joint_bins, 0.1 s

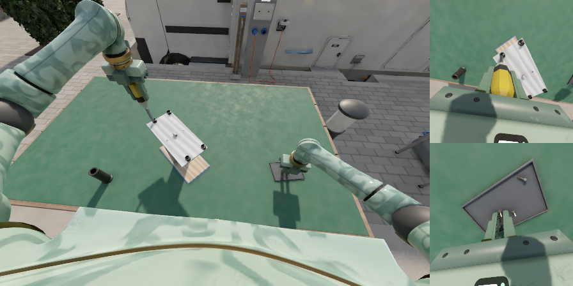R joints 30 43 -53 85 75 -88 67, 408 -309 15, 0 0 -100, -14 -99 0, 10. L joints 73 47 -57 89 126 -136 87, 510 317 334, 1 0 -100, 1 -100 0, 33. Torso joints 413. Base. Head 5 57. Camera 112 7 676, 54 5 -84, 9 -100 0

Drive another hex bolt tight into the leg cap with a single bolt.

127 128 128 129 127 129 127 0 128 128 128 129 128 128 128 0 128 128 128 128 128 128
